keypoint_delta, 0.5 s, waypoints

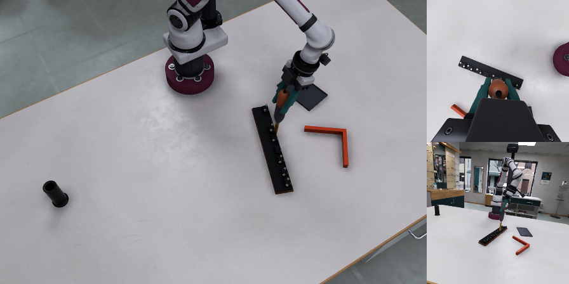R 178 991 707, -30 94 -15, -46 -1 89, 32. Camera 1184, -1 86 51, 100 1 0

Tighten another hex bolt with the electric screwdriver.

R500503499486499529515500473
